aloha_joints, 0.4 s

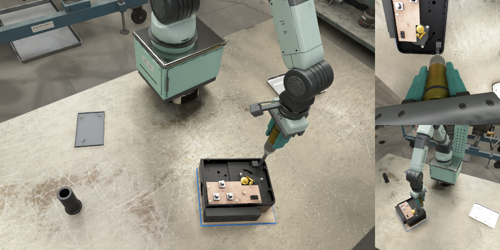R joints -1 34 1 105 3 42 -72, 474 -8 220, -1 4 -100, -95 31 2, 34. Camera 662 -489 829, -46 40 -80, 57 82 8
[-0.018, 0.593, 0.012, 1.831, 0.052, 0.728, -1.263, 0.36]

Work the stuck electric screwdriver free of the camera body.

[-0.030, 0.593, 0.002, 1.826, 0.039, 0.738, -1.249, 0.25]
